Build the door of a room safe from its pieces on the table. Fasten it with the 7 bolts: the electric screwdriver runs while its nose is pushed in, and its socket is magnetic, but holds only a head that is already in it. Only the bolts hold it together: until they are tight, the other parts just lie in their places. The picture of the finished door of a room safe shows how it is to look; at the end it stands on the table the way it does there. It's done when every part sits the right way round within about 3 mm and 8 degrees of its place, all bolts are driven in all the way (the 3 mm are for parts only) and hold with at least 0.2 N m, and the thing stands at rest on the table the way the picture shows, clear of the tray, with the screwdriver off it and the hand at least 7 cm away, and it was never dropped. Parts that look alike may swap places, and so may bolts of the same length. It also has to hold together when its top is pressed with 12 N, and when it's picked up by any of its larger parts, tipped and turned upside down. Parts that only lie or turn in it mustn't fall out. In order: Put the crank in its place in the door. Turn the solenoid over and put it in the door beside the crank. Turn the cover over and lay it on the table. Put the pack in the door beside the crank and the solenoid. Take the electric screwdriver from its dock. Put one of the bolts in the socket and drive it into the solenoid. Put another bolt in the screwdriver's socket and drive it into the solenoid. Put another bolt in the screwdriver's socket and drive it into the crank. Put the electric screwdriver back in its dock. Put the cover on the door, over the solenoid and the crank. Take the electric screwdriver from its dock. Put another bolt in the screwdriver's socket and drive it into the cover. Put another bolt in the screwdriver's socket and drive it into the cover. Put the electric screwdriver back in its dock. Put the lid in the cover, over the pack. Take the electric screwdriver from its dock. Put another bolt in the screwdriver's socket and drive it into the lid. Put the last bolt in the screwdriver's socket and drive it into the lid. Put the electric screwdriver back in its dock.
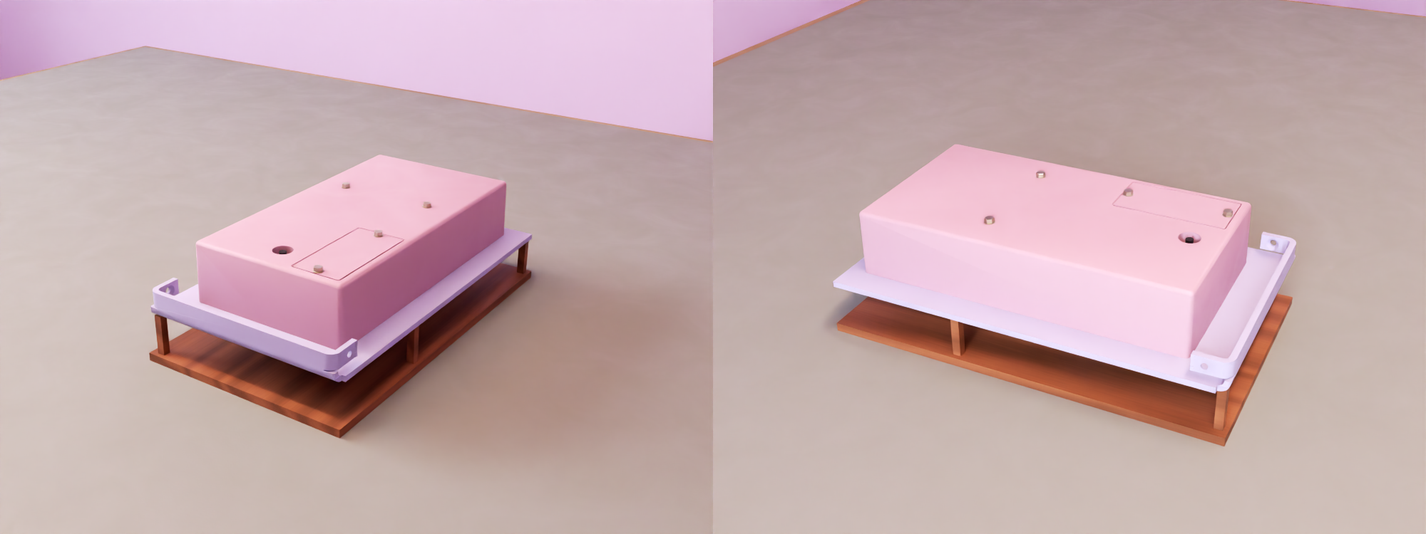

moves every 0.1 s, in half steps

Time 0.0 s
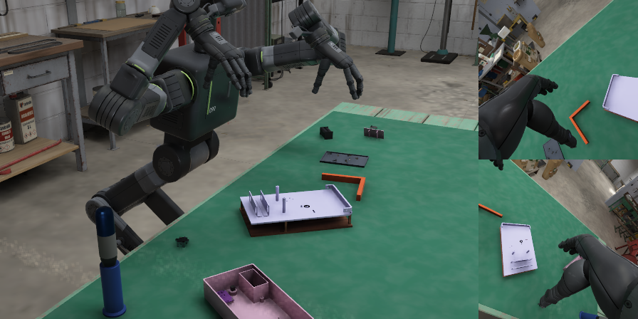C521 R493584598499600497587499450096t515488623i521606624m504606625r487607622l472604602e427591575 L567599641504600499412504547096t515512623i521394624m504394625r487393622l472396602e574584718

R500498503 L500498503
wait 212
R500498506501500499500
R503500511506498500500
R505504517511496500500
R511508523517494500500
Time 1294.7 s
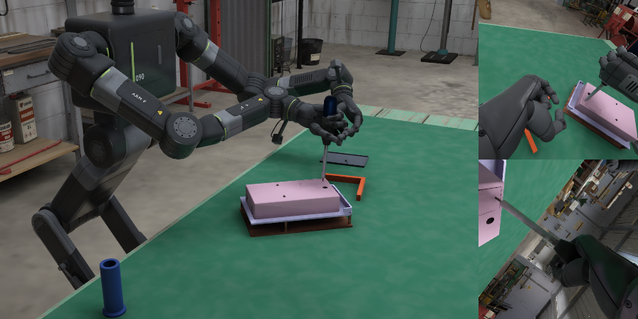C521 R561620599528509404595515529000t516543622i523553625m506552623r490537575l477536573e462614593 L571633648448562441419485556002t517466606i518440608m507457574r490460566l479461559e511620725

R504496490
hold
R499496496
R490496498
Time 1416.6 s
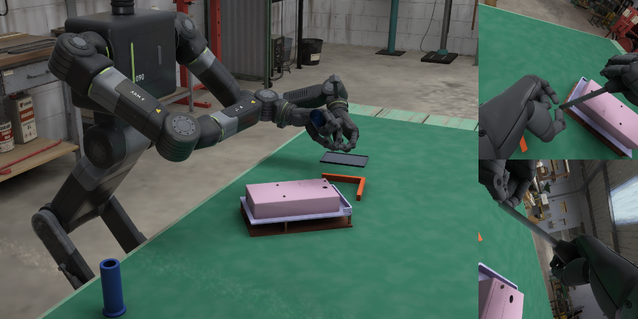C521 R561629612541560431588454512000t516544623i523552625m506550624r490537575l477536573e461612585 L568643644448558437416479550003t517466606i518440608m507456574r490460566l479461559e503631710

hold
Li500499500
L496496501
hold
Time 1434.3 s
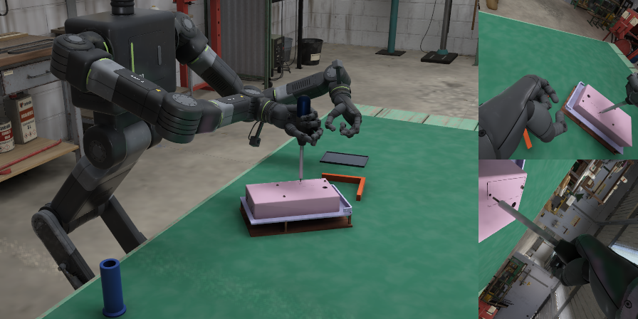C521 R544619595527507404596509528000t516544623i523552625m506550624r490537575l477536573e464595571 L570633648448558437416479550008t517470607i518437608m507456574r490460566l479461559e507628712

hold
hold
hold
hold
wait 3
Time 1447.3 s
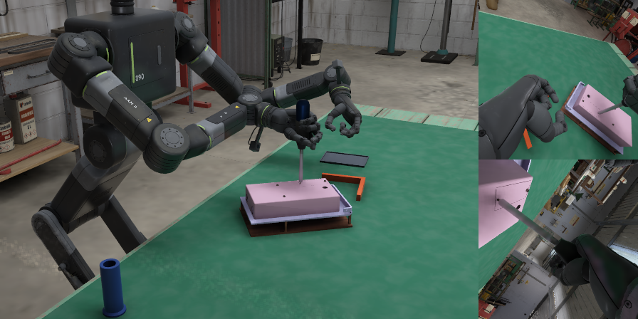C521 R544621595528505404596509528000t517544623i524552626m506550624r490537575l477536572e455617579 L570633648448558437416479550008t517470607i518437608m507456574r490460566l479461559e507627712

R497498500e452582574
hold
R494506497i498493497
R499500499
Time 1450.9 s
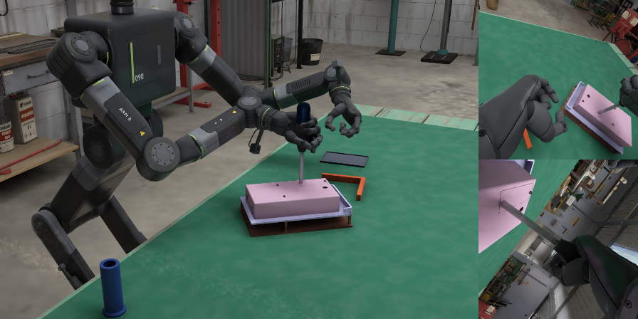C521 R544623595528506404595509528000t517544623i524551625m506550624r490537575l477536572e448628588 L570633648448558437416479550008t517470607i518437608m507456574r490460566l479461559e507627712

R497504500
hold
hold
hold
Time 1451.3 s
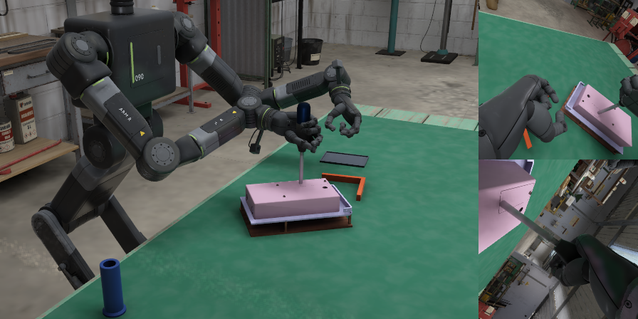C521 R544623595529506404595509529000t517544623i524551625m506550624r490538575l477536572e448628588 L570633648448558437416479550008t517470607i518437608m507456574r490460566l479461559e507627712

hold
hold
Re451562611
hold
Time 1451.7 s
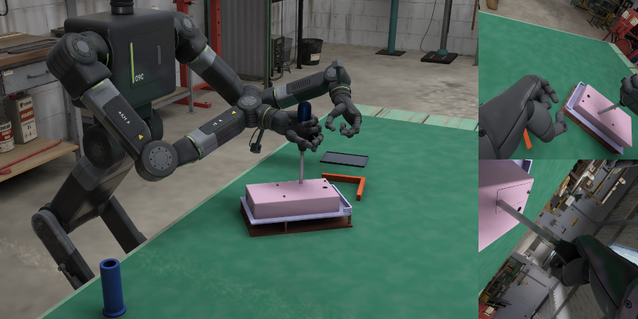C521 R544623595528507404595509529000t517544623i524551625m506549624r490538575l477536572e446630593 L570633647448558437416479550008t517470607i518437608m507456574r490460566l479461559e507627712

R492504500
R497488500e503496494
R497486500
R497480500e513486482
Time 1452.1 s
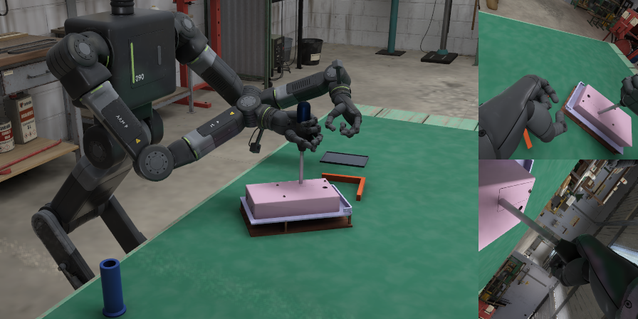C521 R544622595528506404595510528000t517544623i524551625m506549624r490538574l477536572e443635600 L570633648448558437416479550008t517470607i518437608m507456574r490460566l479461559e507628712

R497478503
hold
hold
R496496498
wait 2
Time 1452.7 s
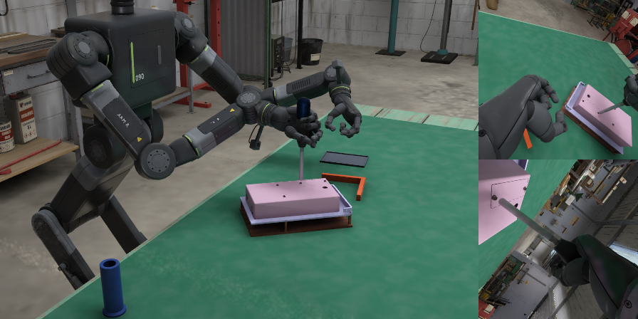C521 R544620595528505404596509528000t517544623i524551625m506549624r490538574l477536572e444633599 L570633648448558437416479550008t517470607i518437608m507456574r490460566l479461559e507627712

hold
hold
hold
hold
Rt502506498
hold
hold
hold
hold
hold
hold
hold
hold
hold
hold
hold
hold
hold
hold
hold
hold
hold
hold
hold
hold
hold
hold
hold
hold
hold
Rt501506498
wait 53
Ri497493497
hold
hold
hold
hold
hold
Ri499493498
hold
hold
Ri498493497
hold
hold
hold
hold
hold
hold
hold
hold
hold
hold
hold
hold
R497486500e510490487
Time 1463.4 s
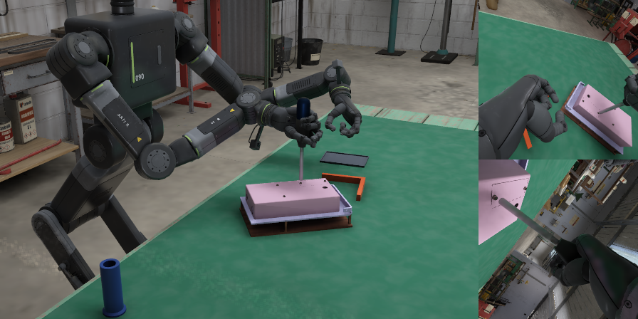C521 R544620595528505404596509528000t516543623i524551625m506549624r490538574l477536572e444633599 L570633648448558437416479550008t517470607i518437608m507456574r490460566l479461559e507627712

R499474499e520482475
R496460496500498497500e522476462
R489456488497498497500t501506498e517476454
R468456470492496494500e497480425
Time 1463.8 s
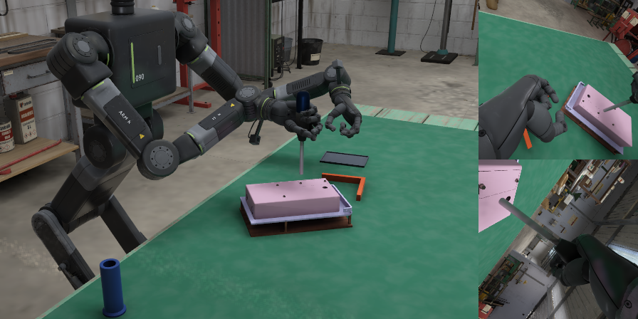C521 R544614595529504404595508529000t516543623i524551625m506549624r490538574l477536572e447629592 L570633648448558437416479550008t517470607i518437608m507456574r490460566l479461559e507627712

R446462449485492490500e470490402
R427470426478488485500
R420476416473486484500
R417480410471486484500
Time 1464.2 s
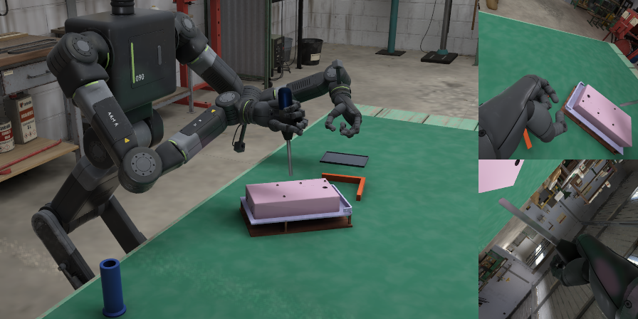C521 R532608582535488407594505535000t516543623i524551625m506549624r490538574l477536572e436629571 L570633648448558437416479550008t517470607i518437608m507456574r490460566l479461559e507628712

R414480410469484485500
R411482410469482491500
R413484412469484494500
R413488412470486498500
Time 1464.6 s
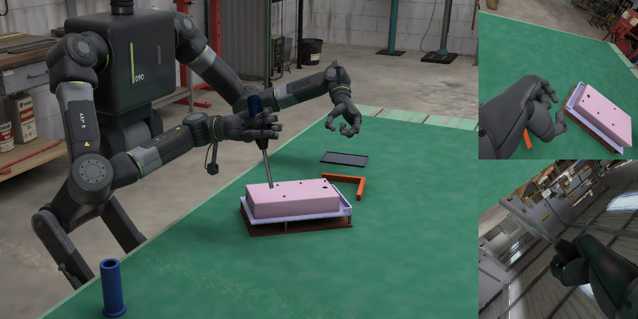C521 R516604565544466417589506545000t516543623i524551625m506549624r490538574l477536572e411624550 L570633648448558437416479550008t517470607i518437608m507456574r490460566l479461559e507628712

R413492415472486502500
R414492416476490507500
R414492416480494511500e381402448
R413490415486498514500
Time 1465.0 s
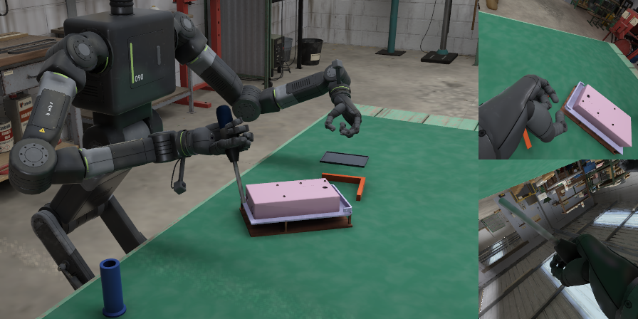C521 R502603550551455427585516550000t516543623i524551625m506549624r490538574l477536572e386608537 L570633648448558437416479550008t517470607i518437608m507456574r490460566l479461559e507627712

R413490415490500515500
R416492418495504518500t500506498
R423492422501510518500
R425494422508514517500
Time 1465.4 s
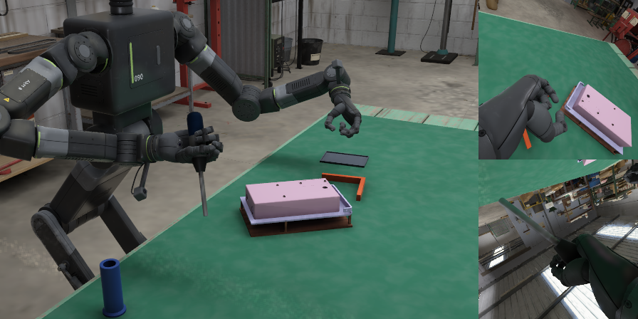C521 R483602532556457429583530547000t516543623i523551625m506549624r490538574l477536572e367586533 L570633648448558437416479550008t517470607i518437608m507456574r490460566l479461559e507627712

R425496422512516513500
R425498422518518510500
R427498423524522508500
R424498421528522506500
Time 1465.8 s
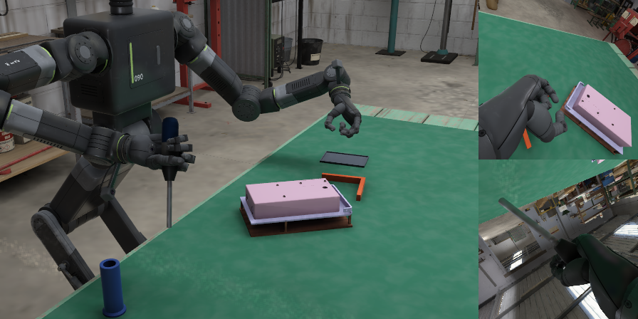C521 R468602516550469419586531541000t516543623i523551625m506549624r490538574l477536572e358567535 L570633648448558437416479550008t517470607i518437608m507456574r490460566l479461559e507627712

R421498423531522504500
R418502420534522498500e470422529
R417504422534520495500
R420508419534518492500
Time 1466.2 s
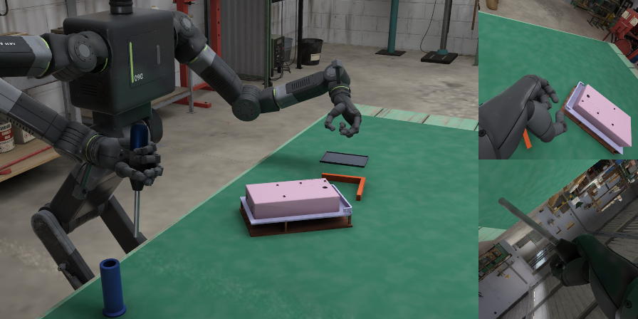C521 R452604500538488408591523535000t516543623i523551625m506549624r490538574l477536572e352551540 L570633648448558437416479550008t517470607i518437608m507456574r490460566l479461559e507627712

R425512422533516491500
R438518432529514489500
R450522448523512492500
R471524470514506495500
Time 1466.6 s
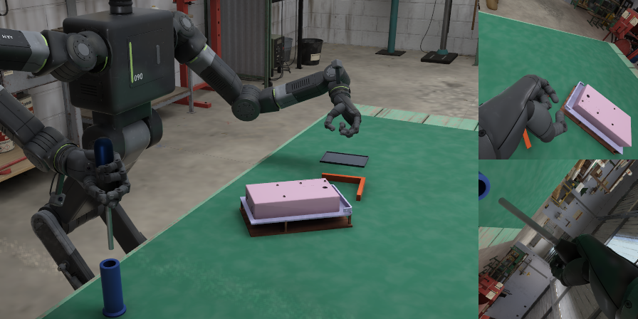C521 R439608487529503404595511529000t516543623i523551625m506549624r490538574l477536572e349546544 L570633647448558437416479550008t517470607i518437608m507456574r490460566l479461559e506627712

R488522487
R500514500
R501504504
R500498503501502501500
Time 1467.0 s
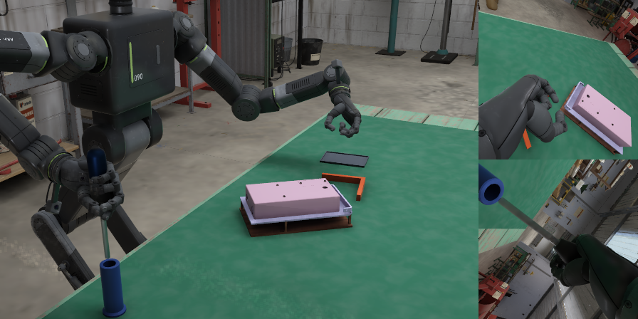C521 R437612484528505404595509529000t516543623i523551625m506549624r490538574l477536572e349548543 L570633647448558437416479550008t517470607i518437608m507456574r490460566l479461559e507627712

hold
hold
Ri499494498
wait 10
R501504504
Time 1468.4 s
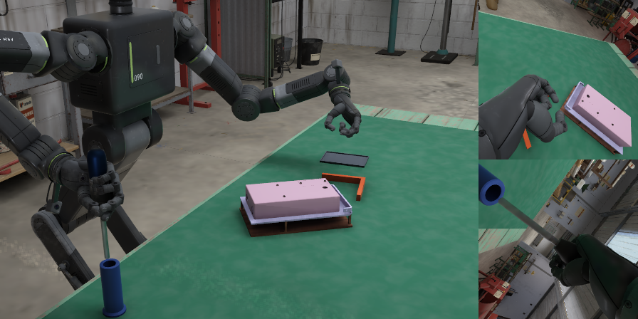C521 R437612485527505404596509528000t516544623i524551626m506549624r490538574l477536572e349548543 L570633647448558437416479550008t517470607i518437608m507456574r490460566l479461559e507627712

R501512504t501506498
R501522504
R503528503
R503536503
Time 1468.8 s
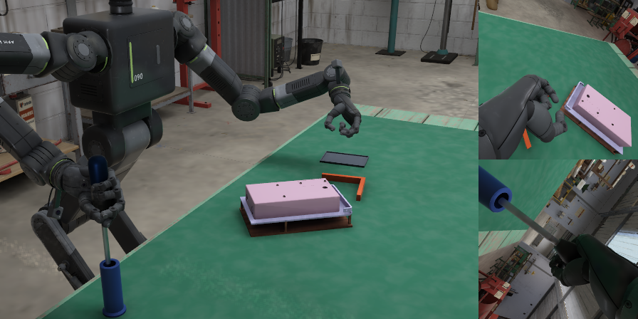C521 R437616485527505404596509528000t516544623i524551626m506549624r490538574l477536572e350550542 L570633647448558437416479550008t517470607i518437608m507456574r490460566l479461559e507627712

R501546501
R498558504
R498566504
R498562504
